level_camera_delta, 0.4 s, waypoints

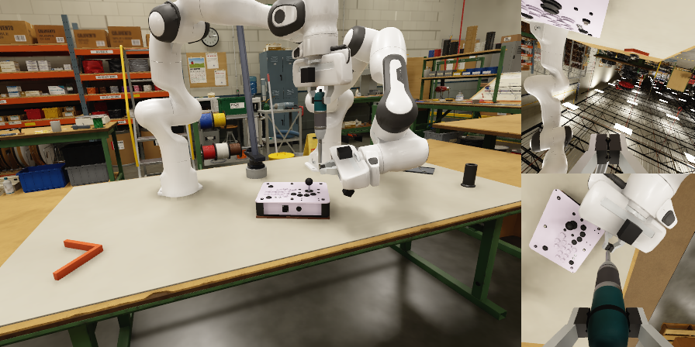R 160 41 810, 0 100 0, 48 0 -88, 34. L 171 239 811, -99 15 6, -3 23 -97, 2. Camera 1172, -2 29 96, 100 5 0

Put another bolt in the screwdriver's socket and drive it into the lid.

R500499500500500500466 L501495500502500500498
